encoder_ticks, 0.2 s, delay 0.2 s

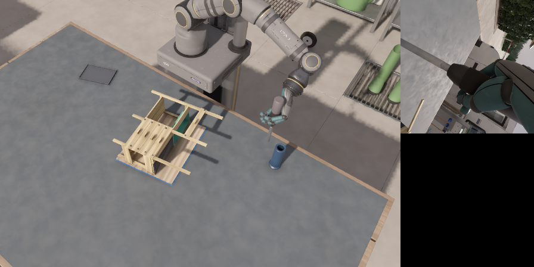R joints -83 47 -1 63 -60 78 29, 298 475 283, 56 -64 -53, 68 72 -15, 0, tips 13 40 103, 17 46 103, 4 28 97. Torso joints 570. Base. Camera 972 724 1138, -48 -35 -81, -60 80 1
1102,2585,2033,2759,1364,2932,2381,0,13,40,103,17,46,103,4,28,97,570,0,0,2048

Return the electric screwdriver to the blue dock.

1040,2618,2059,2712,1337,2903,2355,0,17,54,96,17,35,98,4,26,96,571,0,0,2048
